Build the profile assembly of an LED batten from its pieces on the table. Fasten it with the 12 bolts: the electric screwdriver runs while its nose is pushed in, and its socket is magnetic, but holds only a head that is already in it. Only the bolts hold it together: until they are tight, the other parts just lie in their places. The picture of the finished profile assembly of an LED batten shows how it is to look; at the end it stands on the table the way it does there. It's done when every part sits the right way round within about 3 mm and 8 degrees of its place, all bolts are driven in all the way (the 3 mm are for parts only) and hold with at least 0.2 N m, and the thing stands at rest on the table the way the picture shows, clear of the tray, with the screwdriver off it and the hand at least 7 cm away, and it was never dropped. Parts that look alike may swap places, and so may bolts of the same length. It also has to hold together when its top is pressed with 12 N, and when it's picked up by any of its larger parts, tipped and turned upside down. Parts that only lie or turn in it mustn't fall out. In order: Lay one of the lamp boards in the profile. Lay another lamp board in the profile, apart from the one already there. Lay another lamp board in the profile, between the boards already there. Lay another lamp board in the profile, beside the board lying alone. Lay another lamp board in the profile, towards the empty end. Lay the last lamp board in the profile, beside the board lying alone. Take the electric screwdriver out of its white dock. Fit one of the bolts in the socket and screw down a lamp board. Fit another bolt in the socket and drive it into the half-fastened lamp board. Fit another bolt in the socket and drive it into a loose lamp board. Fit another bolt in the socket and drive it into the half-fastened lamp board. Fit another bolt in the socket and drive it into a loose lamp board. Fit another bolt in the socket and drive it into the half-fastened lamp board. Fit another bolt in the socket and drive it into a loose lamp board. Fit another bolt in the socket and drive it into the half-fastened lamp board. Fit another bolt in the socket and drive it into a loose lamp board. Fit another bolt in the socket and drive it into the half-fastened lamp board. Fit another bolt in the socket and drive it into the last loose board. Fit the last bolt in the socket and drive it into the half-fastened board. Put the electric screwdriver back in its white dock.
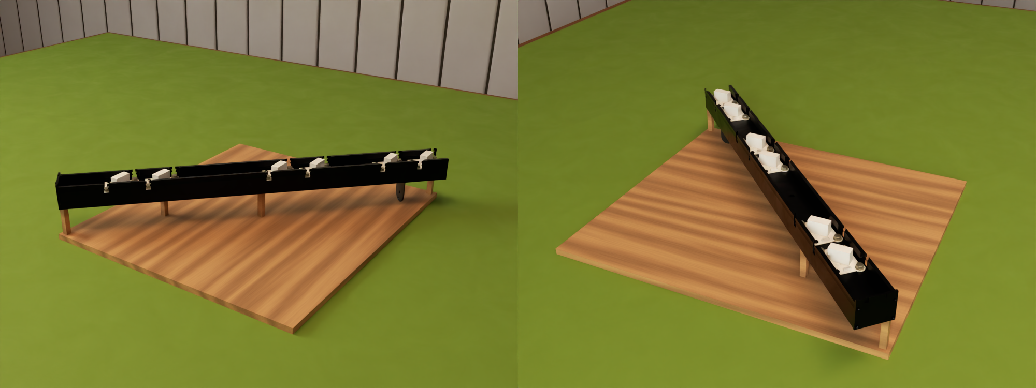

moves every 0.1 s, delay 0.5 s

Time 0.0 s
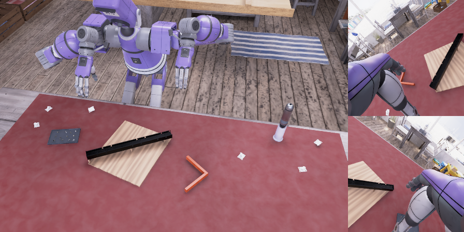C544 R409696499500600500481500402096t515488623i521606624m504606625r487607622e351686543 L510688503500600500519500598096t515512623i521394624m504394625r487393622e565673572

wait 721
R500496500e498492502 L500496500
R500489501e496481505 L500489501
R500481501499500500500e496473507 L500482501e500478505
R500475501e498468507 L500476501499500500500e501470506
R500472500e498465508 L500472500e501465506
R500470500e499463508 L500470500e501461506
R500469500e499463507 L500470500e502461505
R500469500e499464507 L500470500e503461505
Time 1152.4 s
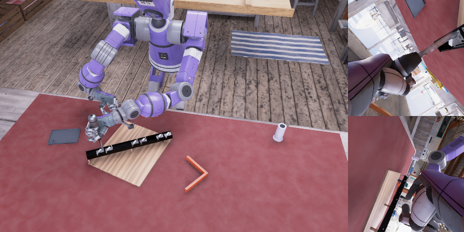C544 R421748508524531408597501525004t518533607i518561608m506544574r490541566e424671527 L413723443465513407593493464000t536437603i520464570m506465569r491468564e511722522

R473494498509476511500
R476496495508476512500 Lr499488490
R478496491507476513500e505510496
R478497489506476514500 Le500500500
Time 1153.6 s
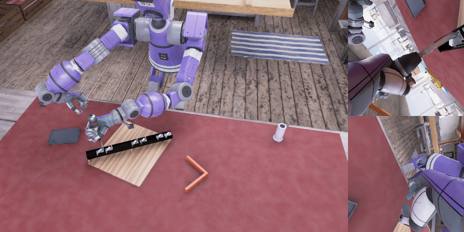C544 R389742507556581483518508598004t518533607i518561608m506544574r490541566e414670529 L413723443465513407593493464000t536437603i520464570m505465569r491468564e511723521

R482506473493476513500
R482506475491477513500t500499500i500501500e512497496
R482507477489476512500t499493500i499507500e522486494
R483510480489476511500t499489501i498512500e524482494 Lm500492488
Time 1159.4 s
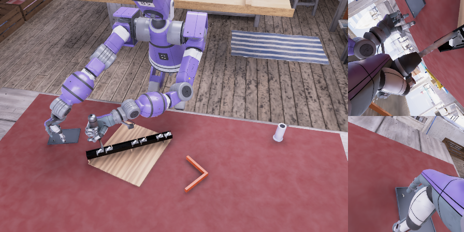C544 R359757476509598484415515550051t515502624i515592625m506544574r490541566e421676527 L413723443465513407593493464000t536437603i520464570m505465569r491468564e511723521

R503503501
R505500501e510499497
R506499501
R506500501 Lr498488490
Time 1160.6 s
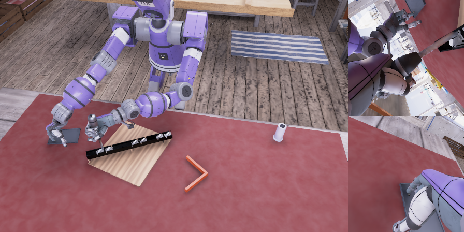C544 R361762475508598484415516551051t515502624i515592625m506544574r490541566e420684527 L413723443465513407593493464000t536437603i520464570m505465569r490468564e511723521

R487493516509500505500t501510485i502490488
R486499517510500505500t501510490i502490495
R491502511506500503500t501510496i501490499
Rt501509498i501489499
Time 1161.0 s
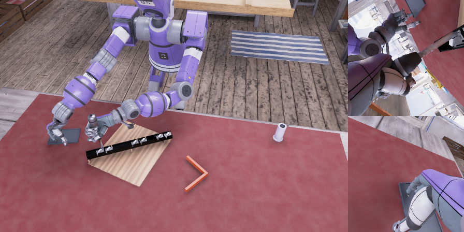C544 R361760476508599485415515551047t515504623i515587623m506544574r490541566e421681527 L413723443465513407593493464000t536437603i520464570m505465569r491468564e511722522

Rt501509499i501494499 Lr499488490
Ri500495500
Rt500505500i500496500
Rt499500500i500498499
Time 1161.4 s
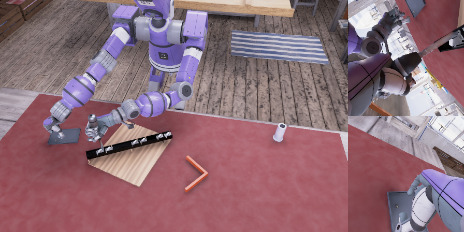C544 R356758483501600498415502552025t517518607i517573608m506544574r490541566e421683527 L413723443465513407593493464000t536437603i520464570m505465569r491468564e511722522

Rt500504498i502491496m500500499r500500498
R500500501t501513494i503484492m500500497r500500497 Lm500492488
Rt503518491i504481490m500500497r500500497
Rt500498502i499507504m500500502r500500502 Li501492486
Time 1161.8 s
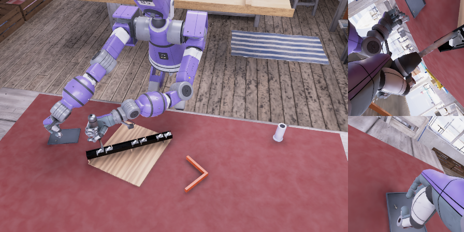C544 R356758483501600498415502552010t518529606i518564608m506544574r490541566e421683527 L413723443465513407593493464000t536437603i520464570m505465569r491468564e511722521

Rm500500502
Ri498510505m500500502
Rm500500501
hold
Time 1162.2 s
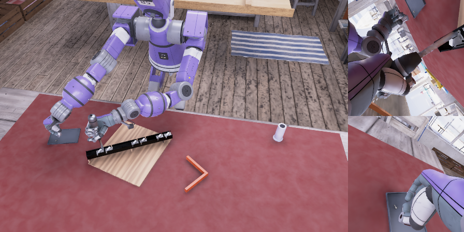C544 R356758483501600498415502552000t518538603i520551602m506544571r490541564e421683527 L413723443465513407593493464000t536437603i520464570m505465569r491468564e511722521

hold
hold
Lr500488490
hold
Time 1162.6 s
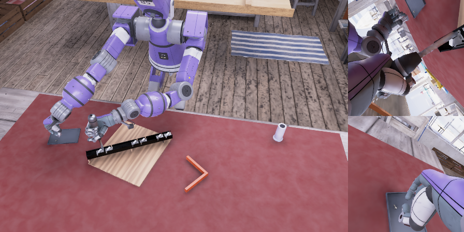C544 R356758483501600498415502552004t517533606i518561608m506544573r490541566e421683527 L413723443465513407593493464000t536437603i520464570m505465569r491468564e511722521

hold
hold
hold
hold
Lr499488490
hold
hold
hold
Lr498488490
hold
hold
Li502492486
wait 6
Lm501492489
hold
R501500499500499500500t500495501i499505500 Lr499488490
R504499496499497499500t500490501i499510500
R508498493497495498500t499486501i498514500e507487497
R511498490495492497500t497486505i498516505
R513497488494490496500t497485512i498517514
R514496486494490496500t499485515i500512515
R512500489496492496500t501490511e501489501
R509503491497494497500t502494506i500503504
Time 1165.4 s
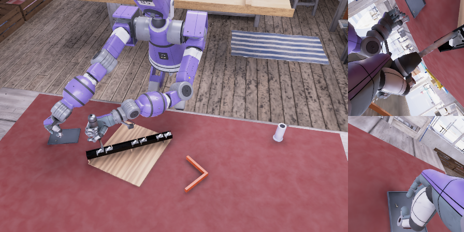C544 R357758482502600496413503549015t517525607i517569608m506544574r490541566e421682527 L413723443465513407593493464000t536437603i520464570m506465569r491468564e511722521

R504505495498497498500t500498502
R502509499499499499500
R500507500 Lm500492488
R500506500
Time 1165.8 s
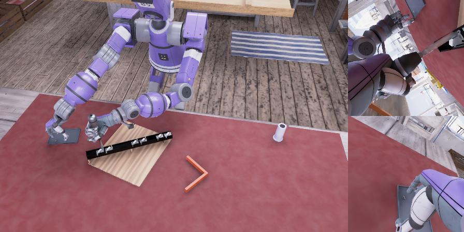C544 R363757476509599489408512536045t515506621i515589623m506544574r490541566e426675526 L413723443465513407593493464000t536437603i520464570m506465569r491468564e511724521

R500504501
R501504503
R502503504
R502502505
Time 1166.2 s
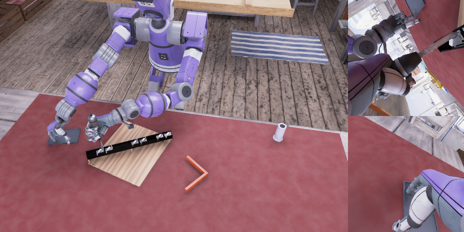C544 R365760475512598487406515532049t515503625i515591626m506544574r490541566e425675526 L413723443465513407593493464000t536437603i520464570m506465569r491468564e511723521

R501500505 Li501492486
R500500505
R499500505e499494501 Lr500488490
R500498502
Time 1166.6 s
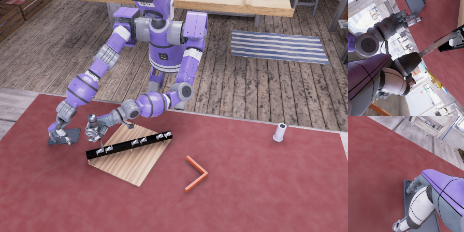C544 R365762475512598487406515532049t515503625i515591626m506544574r490541566e425676526 L413723443465513407593493464000t536437603i520464570m506465569r491468564e511723521

R499494500t500502498i500496496
R497490501501499502500t500507492i500491487
R491488504503499504500t501512483i501489483 Lr499488490
R482492509507500508500t500510485i501490487
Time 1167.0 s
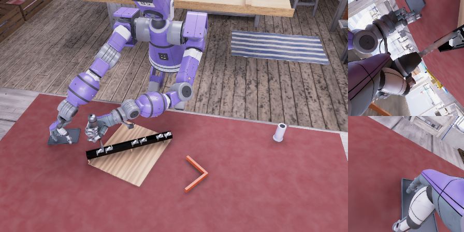C544 R365762477512598487406515532049t515503625i515591626m506544574r490541566e427675526 L413723443465513407593493464000t536437603i520464570m506465569r491468564e511723521

R477498512509500510500t501510490i502490494
R479501512508500510500t501510497i501490499
R484501510506500508500t501510499i501489500
R492501505t501509499i501489500 Lr498488490
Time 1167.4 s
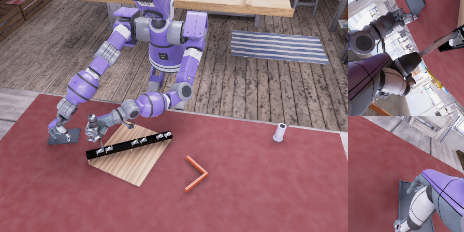C544 R364759478510599488406513531039t515508620i515582617m506544574r490541566e427672526 L413723443465513407593493464000t536437603i520464570m506465569r491468564e511723521

Rt501506500i501495500
R500500500500500501500t501504500i501496500
Rt500504500i500498499
Rt500503497i502490496m500500499r500500498
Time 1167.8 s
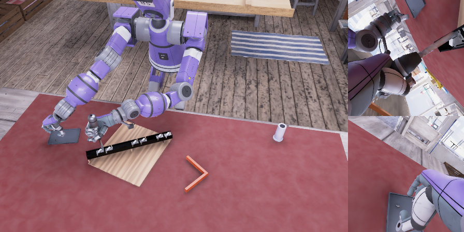C544 R355758483496600500405496532019t517522607i517569608m506544574r490541566e427677526 L413723443465513407593493464000t536437603i520464570m506465569r491468564e511723521

Rt501512493i503484491m500500497r500500497
Rt502516490i504482489m500500497r500500497
Rt499497503i498508504m500500502r500500502
Rt499496504m500500502
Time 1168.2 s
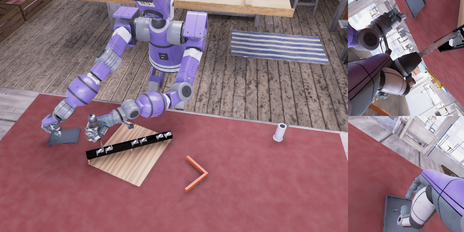C544 R353758484494600501405493532007t518530607i518562608m506544574r490541566e427680526 L413723443465513407593493464000t536437603i520464570m505465569r491468564e511723521

Rm500500502
Rm500500501 Li502492486r499488490
hold
hold
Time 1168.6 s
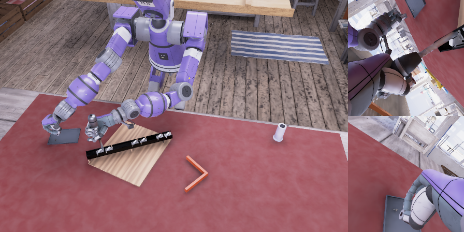C544 R353758484493600501405493532000t518538602i520550603m506544571r490541563e427680526 L413723443465513407593493464000t536437603i520464570m505465569r491468564e511723521

Lm500492489
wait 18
Li501492486r500488490
hold
hold
Lr499488490
hold
hold
hold
hold
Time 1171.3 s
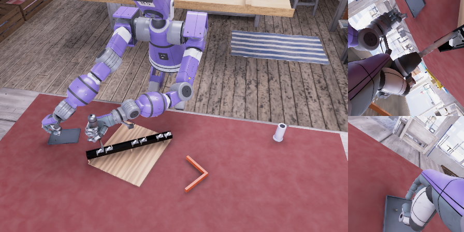C544 R353758484493600501405493532002t517534606i518560608m506543574r490541566e428680526 L413723443465513407593493464000t536437603i520464570m505465569r491468564e511723521

hold
hold
hold
Lr498488490
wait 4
R500500501e503504500
R499500501e507510499 Lr499488490
Re509515499 Li502492486
Re510518500
Re509517501 Lm501492488
Re507519502
Re506520503
Re505520503
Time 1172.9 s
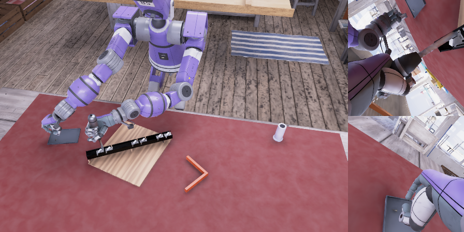C544 R353758485494600501405493532002t517534606i518560608m506543574r490541566e429681526 L413723443465513407593493464000t536437603i520464570m505465569r491468564e511723521

Re503521504
Re501521505
Re500521506
Re498522506 Lm500492488
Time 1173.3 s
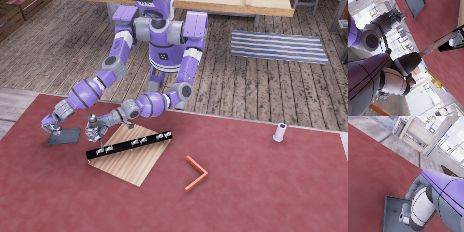C544 R353758484493600501405493532003t517534606i518560608m506543574r490541566e433690526 L413723443465513407593493464000t536437603i520464570m506465569r491468564e511723521

Re496521507
Re494520508
Re492519509
Re490520509
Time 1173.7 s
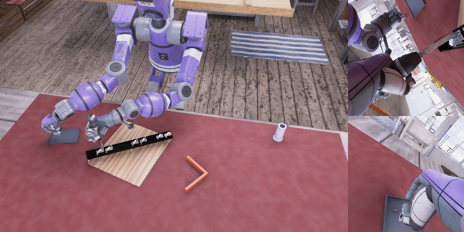C544 R353758484493600501405493532003t517534606i518560608m506543574r490541566e434699528 L413723443465513407593493464000t536437603i520464570m506465569r491468564e511723521

Re488519510
R500500500e486517510
Re485515510
Re483514511
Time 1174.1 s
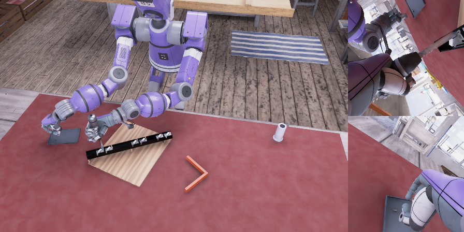C544 R353758484493600501405493532003t517534606i518560608m506543574r490541566e433708531 L413723443465513407593493464000t536437603i520464570m506465569r491468564e511723521

Re481512511
Re484508509
Li501492486
hold
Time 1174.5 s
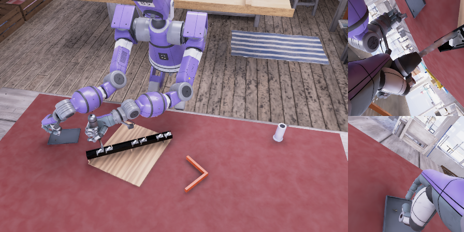C544 R353758484493600501405493532003t517534606i518560608m506543574r490541566e428716535 L413723443465513407593493464000t536437603i520464570m506465569r491468564e511723521

hold
hold
hold
hold
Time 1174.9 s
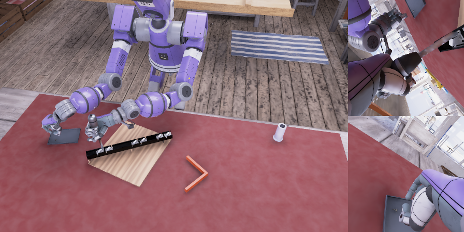C544 R353758484493600502405493532003t517534606i518560608m506543574r490541566e420721540 L413723443465513407593493464000t536437603i520464570m506465569r491468564e511723521

hold
hold
hold
hold
Lr500488490
hold
hold
Lr499488490
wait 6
Li502492486r498488490
hold
L500502500
L499504499
hold
L500503499
L500503499
L500504499r499488490
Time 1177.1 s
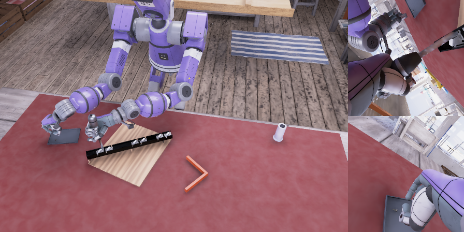C544 R353758484493600501405493532003t517534606i518560608m506543574r490541566e420721540 L413723443465513407593493464000t536437603i520464570m506465569r491468564e511723521

hold
hold
Lm500492489
hold
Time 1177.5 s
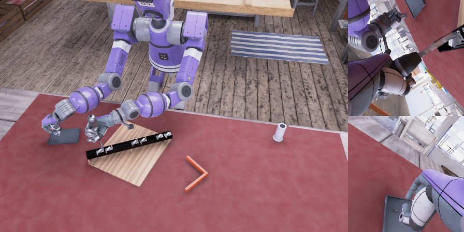C544 R353758484493600501405493532003t517534606i518560608m506543574r490541566e420721540 L413724442465514408593493463000t536437603i520464570m505465569r491468564e510723521

L500504500
hold
hold
hold
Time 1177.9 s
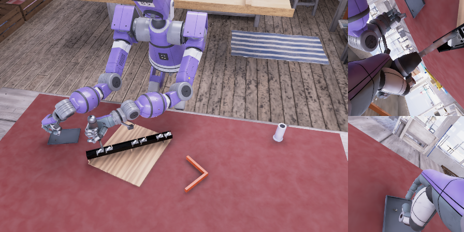C544 R353758484493600501405493532003t517534606i518560608m506543574r490541566e420721540 L413724442465514408593493463000t536437603i520464570m505465569r491468564e510722521

hold
hold
hold
hold
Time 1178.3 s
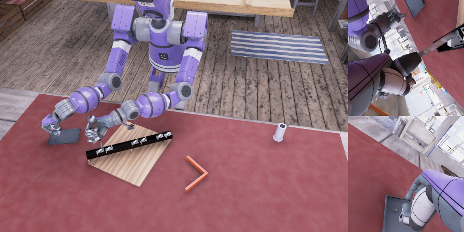C544 R353758484493600501405493532003t517534606i518560608m506543574r490541566e420721540 L413724442465514408593493463000t536437603i520464570m505465569r491468564e510722521

L500500501499501500500
L501497503
L501497502r500488490
hold
